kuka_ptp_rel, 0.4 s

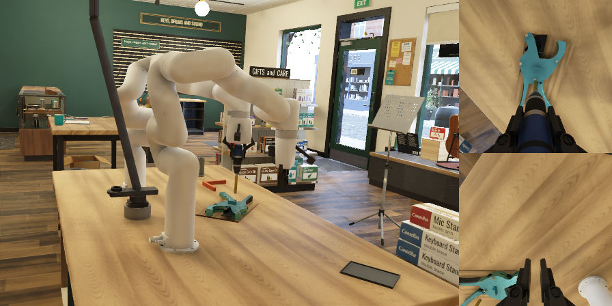R joints 10 -18 -10 139 -3 58 47, 431 -331 961, 1 0 -100, -70 -71 0, 14. L joints -60 -41 85 109 42 79 74, 405 -16 997, -1 -1 -100, -87 50 0, 35. Camera -349 -1552 1293, 42 89 -17, 91 -41 6

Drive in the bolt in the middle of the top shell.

L: PTP_REL {A1 0.13, A2 -0.63, A3 0.43, A4 0.78, A5 0.31, A6 -1.19, A7 -0.12}
L: GRIP(20.4)
